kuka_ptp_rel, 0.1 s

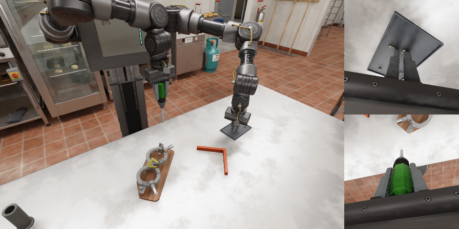R joints 111 -12 -102 101 -70 17 14, 392 79 263, 1 0 -100, 18 -98 1, 33. L joints 83 45 -122 86 -65 -5 -103, 470 445 19, -12 17 -98, -82 -57 1, 10. Torso joints 764. Base. Camera 1018 -119 642, -75 29 -59, 38 93 -2

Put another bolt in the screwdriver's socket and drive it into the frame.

R: PTP_REL {A1 -0.02, A2 -0.06, A3 -0.05, A4 -0.16, A5 0.00, A6 0.05, A7 -0.11}
R: GRIP(1.2)
L: PTP_REL {A1 -0.10, A2 -0.06, A3 -0.03, A4 -0.33, A5 0.12, A6 0.12, A7 -0.24}
